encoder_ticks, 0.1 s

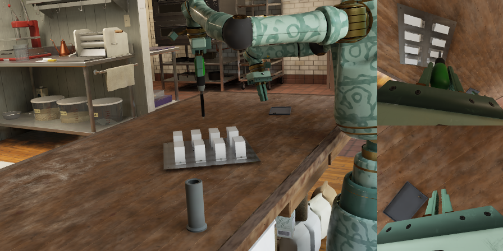R joints 71 35 -67 69 125 -119 92, 523 -237 89, -28 19 -94, 36 93 8, 9. L joints 96 47 -73 88 131 -120 -63, 553 263 284, 7 -13 -99, 57 -81 14, 34. Torso joints 302. Base. Camera -202 1546 476, 52 -82 -25, -85 -52 -7
2857,2446,1287,2838,3474,692,3093,9,3141,2580,1214,3052,3541,688,1330,34,302,0,0,2048

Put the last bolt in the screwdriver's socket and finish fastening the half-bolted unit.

2827,2483,1312,2894,3409,715,2998,10,3132,2553,1201,2932,3512,641,1256,1,302,0,0,2048
